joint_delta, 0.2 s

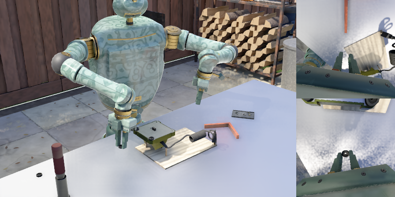R joints 110 35 -116 85 -113 86 -95, 581 -245 860, 6 -12 -99, 88 48 0, 22. L joints 84 50 -72 114 128 -115 -20, 448 197 912, -8 -14 -99, 86 -50 0, 18. Torso joints 256. Base. Camera 1804 -674 1623, -84 38 -40, 42 91 -2

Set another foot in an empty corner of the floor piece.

R532459512512518527454478 L500500500500500500500500 B500500500
